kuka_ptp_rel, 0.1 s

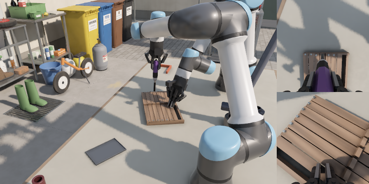R joints 35 12 142 178 80 -23, 323 -17 813, 22 38 -90, 87 -50 0, 9. L joints 44 29 76 107 91 160, 462 -155 956, 3 -1 -100, -90 -44 -2, 28. Camera 72 1046 1454, 34 -82 -47, -93 -38 -2

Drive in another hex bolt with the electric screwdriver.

R: GRIP(9.5)
L: GRIP(18.3)
